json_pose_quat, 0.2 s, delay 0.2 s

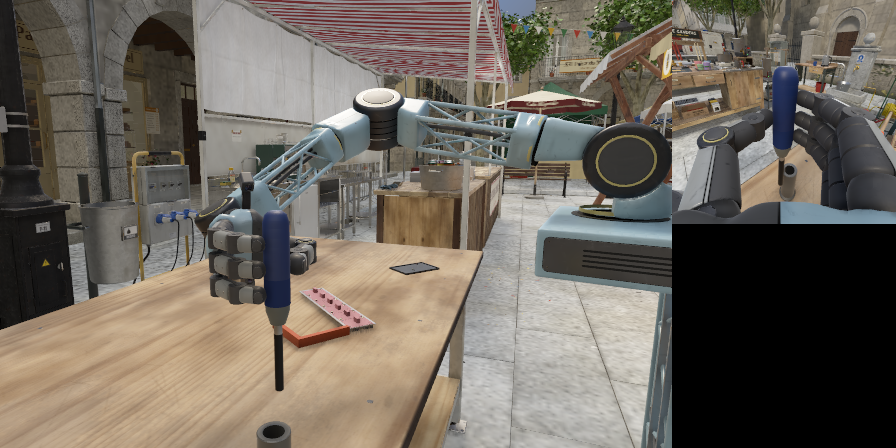R 416 604 1040, -83 55 -1, 55 83 -1, 25, tips 0 -25 175, 30 23 178, 0 23 177, -30 23 177. Base. Camera 82 1012 1177, 51 -84 -16, -86 -52 0
{"arm": {"position": [0.416, 0.604, 1.040], "rotation": [0.674, -0.209, -0.679, -0.200], "gripper": 0.025, "thumb": [0.000, -0.025, 0.175], "index": [0.030, 0.023, 0.178], "middle": [0.000, 0.023, 0.177], "ring": [-0.030, 0.023, 0.177]}, "base": [0.000, 0.000, 0.000]}

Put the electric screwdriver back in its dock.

{"arm": {"position": [0.398, 0.644, 1.031], "rotation": [0.683, -0.190, -0.682, -0.182], "gripper": 0.010, "thumb": [0.000, -0.001, 0.166], "index": [0.030, 0.009, 0.172], "middle": [0.000, 0.009, 0.173], "ring": [-0.030, 0.010, 0.173]}}
